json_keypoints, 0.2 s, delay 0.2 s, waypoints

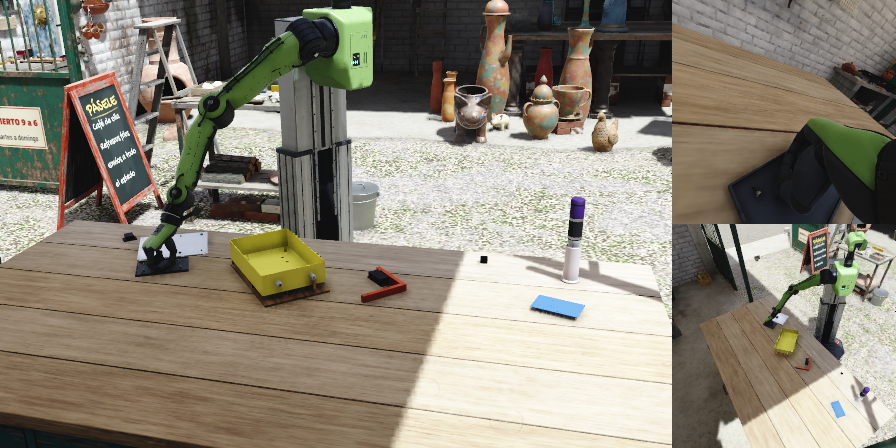R 61 -717 757, 18 -2 -98, 3 -100 3, 0, tips 18 40 105, 19 54 106, 6 45 63, -10 43 56. Base. Camera 1738 -1516 1590, -70 61 -37, 66 75 -3
{"arm": {"points": [38.7, -714.9, 875.0, 60.3, -707.3, 756.8, 60.9, -727.3, 757.3], "thumb": [17.9, 40.4, 104.5], "index": [19.1, 53.6, 106.4], "middle": [6.4, 44.8, 62.7], "ring": [-9.9, 42.7, 55.6]}, "base": [0.0, 0.0, 0.000]}

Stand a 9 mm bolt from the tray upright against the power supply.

{"arm": {"points": [39.0, -715.8, 876.8, 60.4, -707.5, 758.6, 60.9, -727.5, 759.0], "thumb": [18.1, 43.2, 103.3], "index": [19.7, 49.7, 104.4], "ring": [-9.9, 42.3, 55.7]}, "base": [0.0, 0.0, -0.001]}
